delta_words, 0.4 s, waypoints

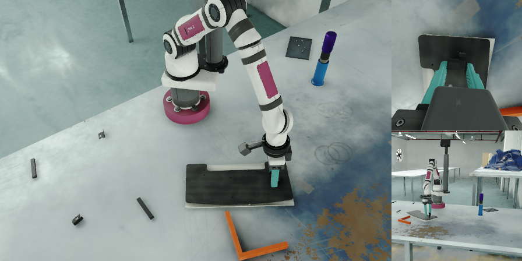R 177 815 511, 8 100 0, -3 0 -100, 33. Camera 857, -5 76 65, 100 6 0

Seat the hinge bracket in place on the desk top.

R left 1 down 1 near 6 ccw 1 tipleft 4 close 6
